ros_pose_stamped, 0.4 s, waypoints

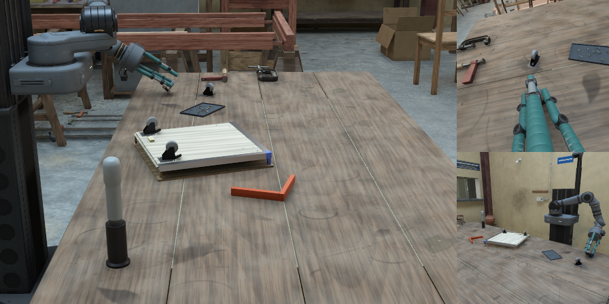R 391 459 58, 86 1 -52, 27 -86 43, 38. Base. Camera 577 -2079 649, 1 94 -33, 100 -1 -1
pose: {position: {x: 0.3911, y: 0.4593, z: 0.0579}, orientation: {x: 0.839, y: 0.234, z: 0.476, w: 0.125}}
gripper: {position: 0.0379}
base: {forward: 0.0000, left: 0.0000, turn_left: 0.000}

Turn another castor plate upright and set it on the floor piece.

pose: {position: {x: 0.3883, y: 0.4584, z: 0.0570}, orientation: {x: 0.793, y: 0.230, z: 0.547, w: 0.136}}
gripper: {position: 0.0286}
